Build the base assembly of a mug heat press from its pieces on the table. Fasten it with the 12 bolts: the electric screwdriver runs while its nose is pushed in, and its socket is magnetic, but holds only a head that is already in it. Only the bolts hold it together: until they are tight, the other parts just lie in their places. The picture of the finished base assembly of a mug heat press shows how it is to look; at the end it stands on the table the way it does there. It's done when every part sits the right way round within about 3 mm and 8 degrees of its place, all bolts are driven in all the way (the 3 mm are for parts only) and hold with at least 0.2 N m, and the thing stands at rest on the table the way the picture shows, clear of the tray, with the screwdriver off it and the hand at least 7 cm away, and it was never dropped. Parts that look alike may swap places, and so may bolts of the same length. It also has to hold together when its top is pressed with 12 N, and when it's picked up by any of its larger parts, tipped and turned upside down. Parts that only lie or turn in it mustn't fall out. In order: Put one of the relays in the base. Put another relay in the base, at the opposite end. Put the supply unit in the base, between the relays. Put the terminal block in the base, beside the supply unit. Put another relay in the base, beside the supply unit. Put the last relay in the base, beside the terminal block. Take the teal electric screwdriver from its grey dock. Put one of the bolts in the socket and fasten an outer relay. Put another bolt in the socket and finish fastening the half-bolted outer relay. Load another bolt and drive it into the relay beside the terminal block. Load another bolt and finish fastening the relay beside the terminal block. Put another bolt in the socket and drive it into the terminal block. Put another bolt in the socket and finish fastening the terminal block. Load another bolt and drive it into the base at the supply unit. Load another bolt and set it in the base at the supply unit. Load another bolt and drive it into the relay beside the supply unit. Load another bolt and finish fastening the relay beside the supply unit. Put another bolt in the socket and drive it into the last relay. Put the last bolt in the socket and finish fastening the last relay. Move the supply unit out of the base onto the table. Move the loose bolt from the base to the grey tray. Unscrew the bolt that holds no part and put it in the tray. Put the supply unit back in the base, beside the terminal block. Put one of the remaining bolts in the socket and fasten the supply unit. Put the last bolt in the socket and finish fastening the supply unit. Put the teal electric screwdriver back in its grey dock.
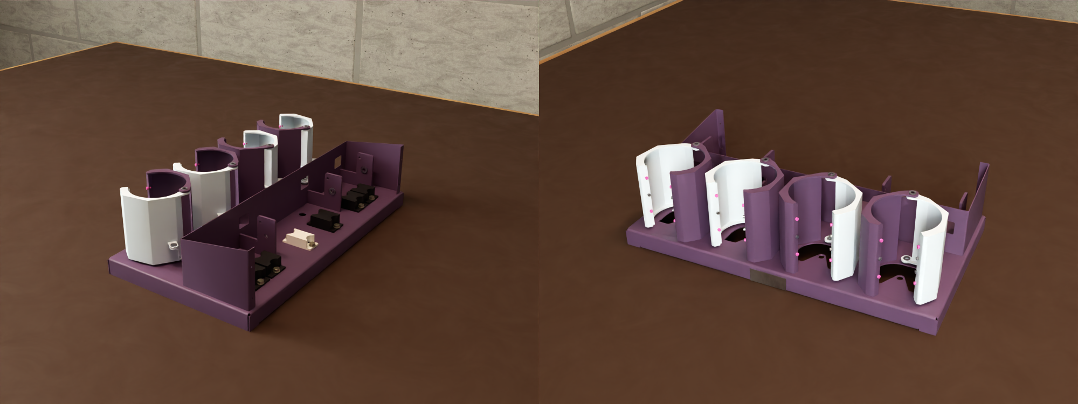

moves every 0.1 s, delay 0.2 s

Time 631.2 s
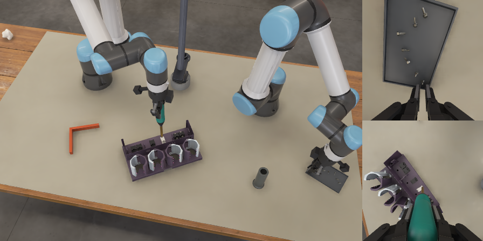C554 R480762449500600501527499596036 L636808410482598508457500410010

R500499498 L501501500500500500503
R499499499 L500501500500500500497
R498500500 L501501500
R498500501 L502501499
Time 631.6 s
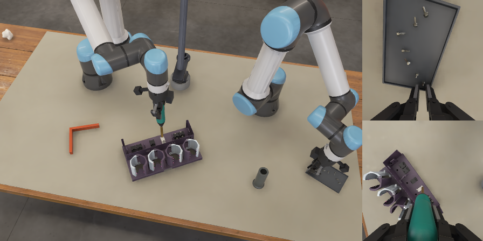C554 R481763449500600501527499596036 L637809411482598509457500410012

R500499502 L503500499
R502499502 L502500499
R502499500 L502500500
R501499499 L502500500
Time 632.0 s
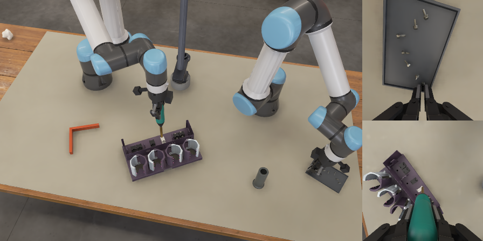C554 R480763449500600501527499596036 L637809411482598508457500410006

R499499498 L503500499
R498499499 L503500499
R498499501 L502500499
R500499502 L501500499500500500504
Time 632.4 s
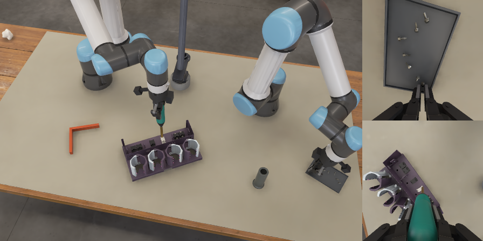C554 R480763449500600501527499596036 L638809410482598508457500410006

R501500501
R502500500 L500499501
R501499499 L499497501
R500499499 L499495500
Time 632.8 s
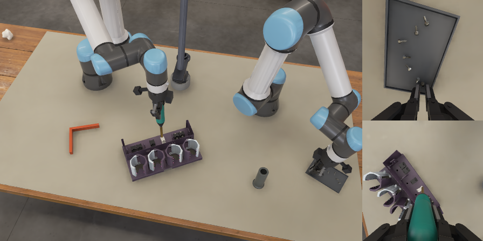C554 R480763449500600501527499596036 L639809410482598509457500410010

L499494500
R500500500 L500495500
L500497500
L500498500
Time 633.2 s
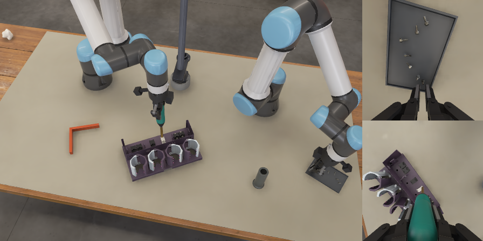C554 R480764449500600501527499596036 L639807410482598508457500410010

hold
hold
hold
hold
